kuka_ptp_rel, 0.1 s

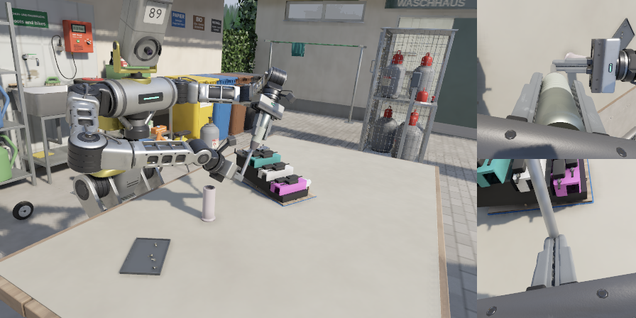R joints 73 37 -87 101 -87 31 -21, 475 28 122, 21 80 -57, 97 -26 -1, 1. L joints 88 38 -67 86 -75 87 24, 502 102 260, 4 -50 -87, -45 -78 43, 34. Torso joints 347. Base. Camera 963 -850 526, -46 83 -32, 86 51 7

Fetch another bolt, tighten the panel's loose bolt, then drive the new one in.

R: GRIP(0.4)
L: GRIP(23.7)
